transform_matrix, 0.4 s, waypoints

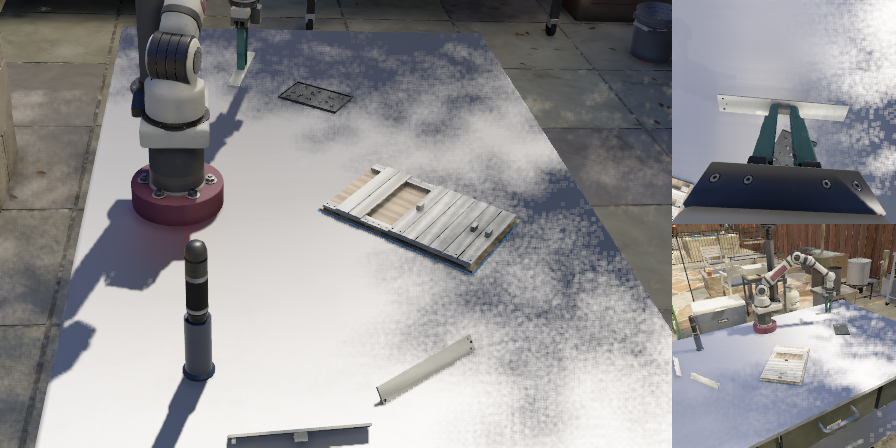R 133 456 83, 0 -1 -100, 22 98 -1, 17. Camera 69 -1439 925, 13 82 -56, 99 -12 7
matrix: -0.975 0.221 -0.004 0.133 0.221 0.975 -0.014 0.456 0.001 -0.015 -1.000 0.083; gripper: 0.017

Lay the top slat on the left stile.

matrix: -0.965 0.256 -0.058 0.201 0.261 0.960 -0.099 0.315 0.031 -0.111 -0.993 0.091; gripper: 0.000
